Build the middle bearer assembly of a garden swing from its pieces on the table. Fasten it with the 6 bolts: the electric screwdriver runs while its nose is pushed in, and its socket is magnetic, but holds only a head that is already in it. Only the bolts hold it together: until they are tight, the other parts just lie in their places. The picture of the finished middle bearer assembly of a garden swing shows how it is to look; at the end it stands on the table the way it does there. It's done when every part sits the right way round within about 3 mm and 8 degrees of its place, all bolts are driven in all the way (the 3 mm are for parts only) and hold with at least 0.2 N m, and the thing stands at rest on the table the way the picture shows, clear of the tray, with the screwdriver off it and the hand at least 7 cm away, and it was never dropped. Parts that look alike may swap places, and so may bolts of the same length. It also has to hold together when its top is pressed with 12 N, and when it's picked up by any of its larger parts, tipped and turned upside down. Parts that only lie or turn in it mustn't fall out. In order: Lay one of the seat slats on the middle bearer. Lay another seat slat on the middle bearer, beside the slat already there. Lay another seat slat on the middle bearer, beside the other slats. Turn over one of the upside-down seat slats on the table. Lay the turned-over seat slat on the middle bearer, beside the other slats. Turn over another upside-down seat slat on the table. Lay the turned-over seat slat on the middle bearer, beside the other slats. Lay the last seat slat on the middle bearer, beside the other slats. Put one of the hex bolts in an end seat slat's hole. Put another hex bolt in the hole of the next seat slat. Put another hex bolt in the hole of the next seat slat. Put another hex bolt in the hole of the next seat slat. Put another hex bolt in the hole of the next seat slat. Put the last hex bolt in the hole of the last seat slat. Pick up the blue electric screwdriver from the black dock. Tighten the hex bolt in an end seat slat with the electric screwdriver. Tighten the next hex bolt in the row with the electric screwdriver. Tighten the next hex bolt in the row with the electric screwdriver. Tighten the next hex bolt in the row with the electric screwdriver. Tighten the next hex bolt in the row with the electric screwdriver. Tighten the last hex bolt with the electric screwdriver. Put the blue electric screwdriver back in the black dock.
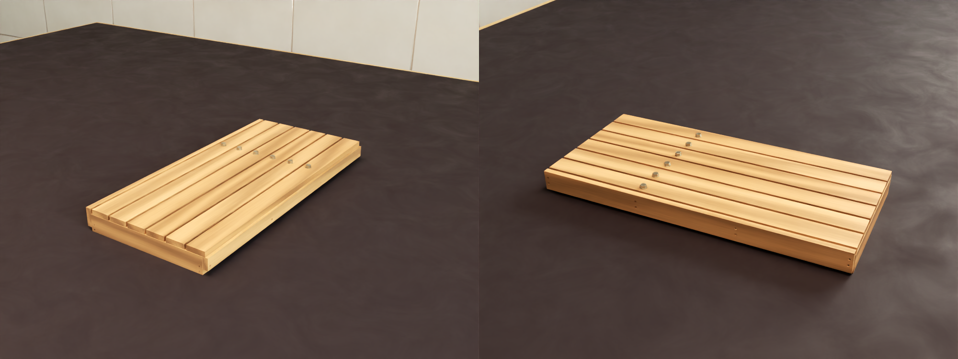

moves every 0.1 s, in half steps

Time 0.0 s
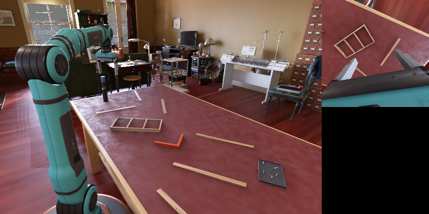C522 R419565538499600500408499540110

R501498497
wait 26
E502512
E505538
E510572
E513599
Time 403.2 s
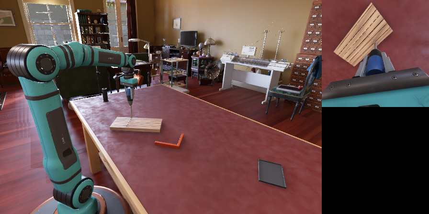C522 R449603537500600500421500561036

R499506498
hold
R499506498
R500506500
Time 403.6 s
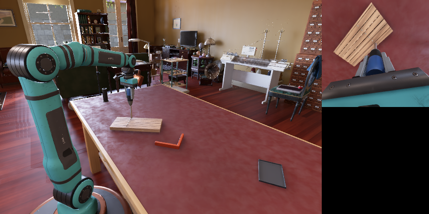C522 R449603537500600500421500561036

hold
R500508500
hold
R499508498
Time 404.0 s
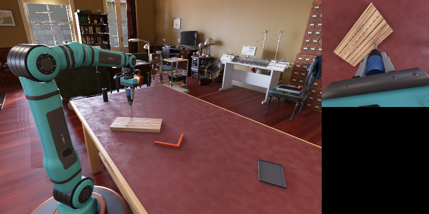C522 R449604537499600500421500561036

hold
hold
R499508498
hold
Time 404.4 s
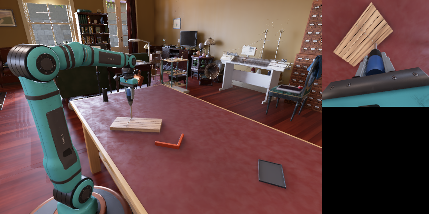C522 R449604537500600500421500561036

hold
hold
hold
hold
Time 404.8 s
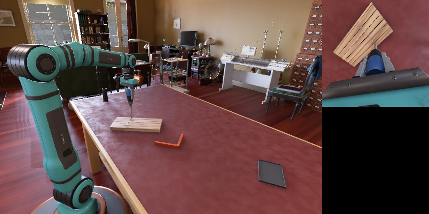C522 R449604537500600500421500561036

hold
hold
hold
hold
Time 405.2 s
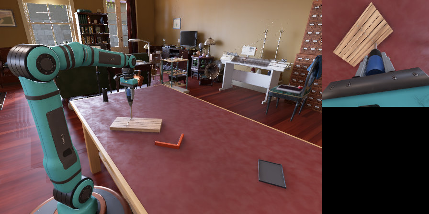C522 R449604537500600500421500561036

hold
hold
hold
hold
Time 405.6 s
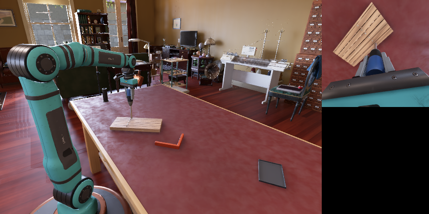C522 R449604537500600500420500560036

hold
hold
hold
hold
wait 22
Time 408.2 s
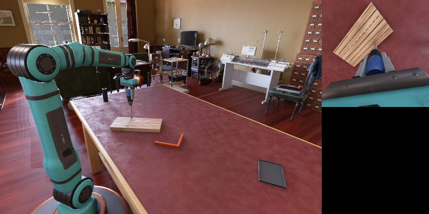C522 R449604537500600500421500561036

hold
hold
hold
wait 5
R500502497
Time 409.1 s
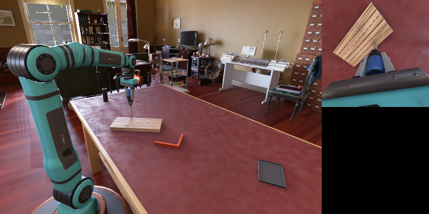C522 R449604537500600500421500561036

R500498497
R505494496501500502500
R508494497501500504500
R516496498502500509500
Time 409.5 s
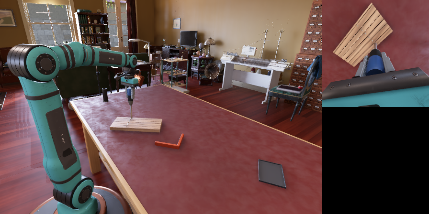C522 R450603537497600501421497561036

R523498497503500513500
R529500495503500518500
R534500495503500520500
R535502493503500520500
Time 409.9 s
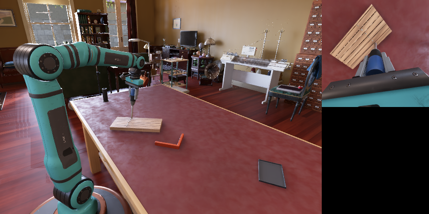C522 R455603536484599502422486560036

R534504492503500520500
R534504492503500520500
R532504493503500520500
R532506495502500522500
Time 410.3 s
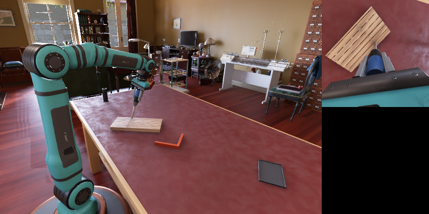C522 R460604535471596505424474560036

R532506495502500522500
R529508495502500522500
R525508495502500519500
R517504496501500514500
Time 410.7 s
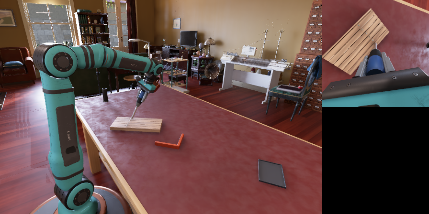C522 R465606535458591506429463560036

R512500498501500510500
R503494497
R493486498499500496500
R477474498499500483500
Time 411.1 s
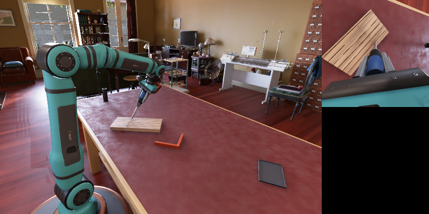C522 R467606535455589506430460560036

R460464500497500469500
R448462497496500459500
R442468496496500457500
R443476497496500457500
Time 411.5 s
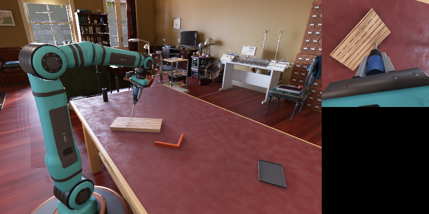C522 R458600534478597503423480560036

R445484498496500460500
R453490498497500464500
R463496498498500474500
R479498499498500484500
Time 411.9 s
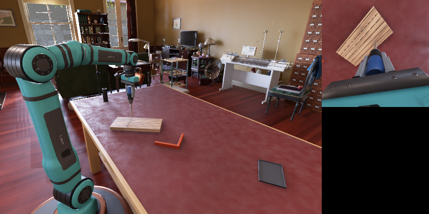C522 R450600534498600501421498561036

R489498499
hold
hold
hold
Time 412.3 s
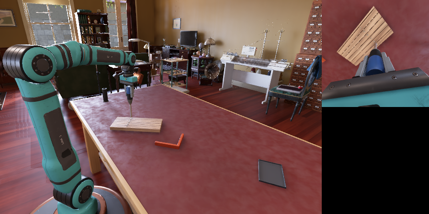C522 R449600534499600500421499561036

hold
hold
hold
hold
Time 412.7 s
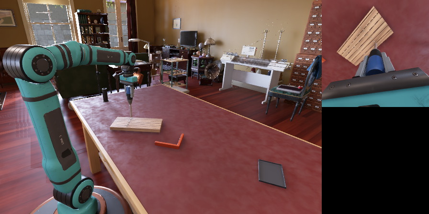C522 R449600534499600500421499561036

hold
hold
hold
R498496497
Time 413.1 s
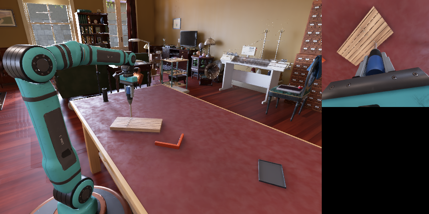C522 R449600534499600500421499561036

R497498492
R497498490
R497498487
R497496487
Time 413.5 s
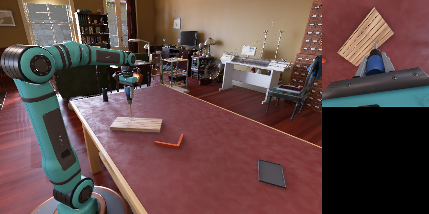C522 R449600533499600501421499561036

R497496487
R499498488
R498502491
R498506494
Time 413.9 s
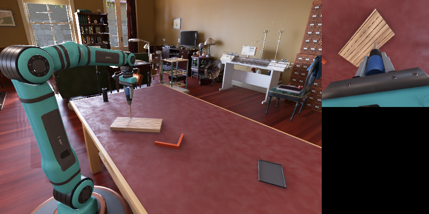C522 R449600531499600501421499561036

R498506497
R499504498
R499502498
R499504498
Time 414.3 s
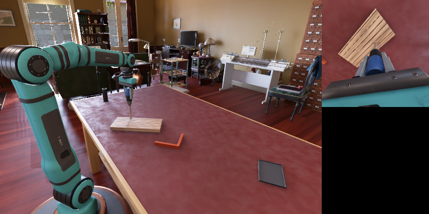C522 R449601531500600501421499561036

R499506498
R499506498
R499506498
R499506498
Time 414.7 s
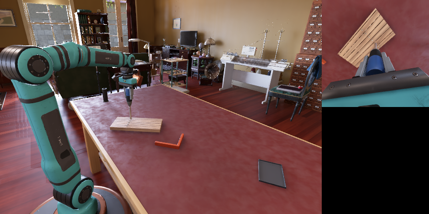C522 R449602531500600501421499561036

R499506498
R499506498
R499506498
hold
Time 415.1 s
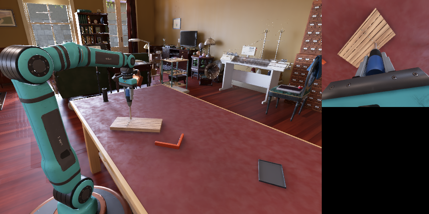C522 R449602531500600501421499561036

R498506497
R496506498
hold
hold
